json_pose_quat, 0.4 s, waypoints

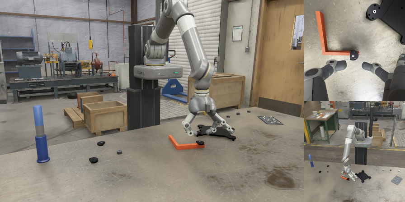R 644 -110 67, 2 5 -100, 33 94 5, 40, tips 0 -32 158, 30 124 158, 0 30 160, -30 124 157. Base. Camera 1325 -763 426, -84 49 -22, 50 86 0
{"arm": {"position": [0.644, -0.110, 0.067], "rotation": [0.004, 0.169, 0.985, 0.025], "gripper": 0.040, "thumb": [0.000, -0.032, 0.158], "index": [0.030, 0.124, 0.158], "middle": [0.000, 0.030, 0.160], "ring": [-0.030, 0.124, 0.157]}, "base": [0.000, 0.000, 0.000]}

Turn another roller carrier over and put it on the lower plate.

{"arm": {"position": [0.638, -0.105, 0.028], "rotation": [0.004, 0.165, 0.986, 0.025], "thumb": [0.000, -0.033, 0.158], "index": [0.030, 0.125, 0.157], "middle": [0.000, 0.031, 0.160]}}
